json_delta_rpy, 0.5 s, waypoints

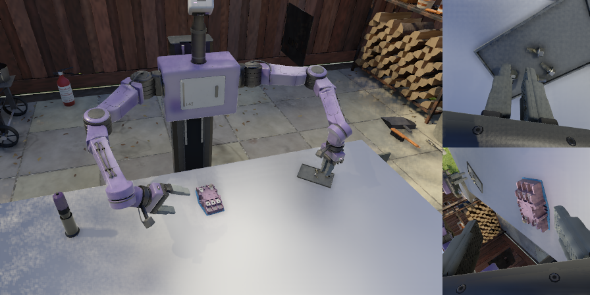R 590 -203 140, -16 82 -54, -3 -55 -83, 86. L 500 451 50, 0 0 -100, -99 -14 0, 16. Base. Camera 1320 -309 958, -74 25 -62, 29 96 4

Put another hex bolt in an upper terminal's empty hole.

{"right": {"position": {"x": 0.0, "y": -0.1, "z": 0.0}}, "left": {"position": {"x": 0.7, "y": 0.3, "z": -31.2}, "rotation": {"roll": 0.0, "pitch": 0.0, "yaw": -1.6}}}
